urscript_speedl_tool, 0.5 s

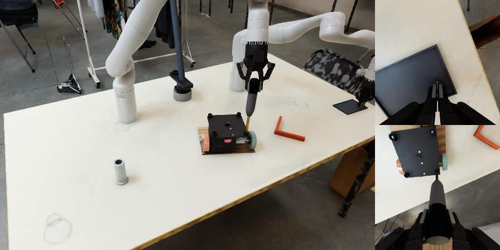R 241 473 900, 0 94 -34, 100 -1 -2, 33. L 908 759 1253, 0 100 0, 100 0 3, 2. Camera 787, 1 59 81, 100 -1 0

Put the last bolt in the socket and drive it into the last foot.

speedl(in_tool([0.005, 0.000, 0.014, 0.00, 0.00, 0.00]), a=5) # right
rq_move(184) # right
speedl(in_tool([0.000, 0.000, 0.000, 0.00, 0.00, 0.00]), a=5) # left
rq_move(255) # left
